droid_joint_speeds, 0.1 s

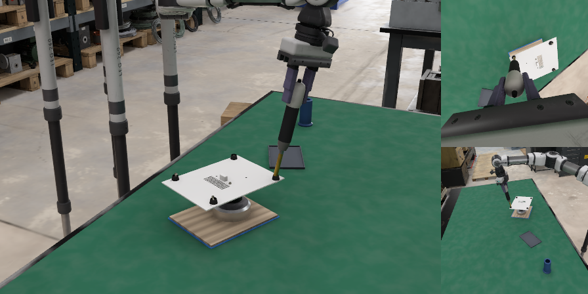R joints 62 102 -93 62 -87 102 29, 762 -359 285, -15 -16 -98, -49 -85 22, 34. Torso joints 677. Base. Camera 1157 -1437 670, -43 81 -40, 88 47 -1

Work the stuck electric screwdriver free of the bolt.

[-0.02, 0.00, -0.01, -0.05, -0.01, 0.00, -0.03, 1.00, 0.000, 0.000, 0.000, 0.00]
